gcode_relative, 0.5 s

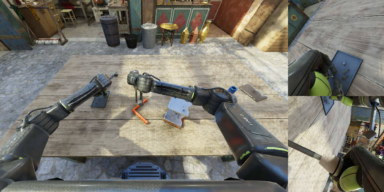R 595 38 142, 77 -30 -57, 31 95 -9, 0, tips 15 43 122, 21 50 125, 4 45 122, -12 47 122, -27 89 109. L 556 286 32, 0 0 -100, -53 -85 0, 4, tips 17 -33 106, 18 -61 108, 6 -43 74, -10 -40 66, -21 -39 60. Base. Head 0 50. Camera 101 2 578, 64 0 -77, 0 -100 0

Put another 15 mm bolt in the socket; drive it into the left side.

T1 G91 G1 X-8.4 Y0.2 Z-22.3 A-0.3 B-0.2 C-0.1 S0.0
T1 M100 (index) 0.1 1.0 0.4
